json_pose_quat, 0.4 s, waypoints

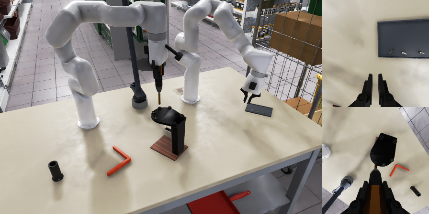R 362 4 393, 0 0 -100, 74 -67 0, 30. L 331 559 97, -1 -21 -98, 76 63 -15, 12. Camera 1282 -328 856, -78 29 -55, 36 93 -3
{"right": {"position": [0.362, 0.004, 0.393], "rotation": [0.001, 0.914, 0.405, 0.001], "gripper": 0.030}, "left": {"position": [0.331, 0.559, 0.097], "rotation": [0.040, 0.419, 0.902, -0.100], "gripper": 0.012}}

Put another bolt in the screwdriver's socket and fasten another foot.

{"right": {"position": [0.362, 0.004, 0.394], "rotation": [0.002, 0.914, 0.405, 0.001], "gripper": 0.020}, "left": {"position": [0.332, 0.619, 0.063], "rotation": [0.005, 0.588, 0.809, -0.008]}}
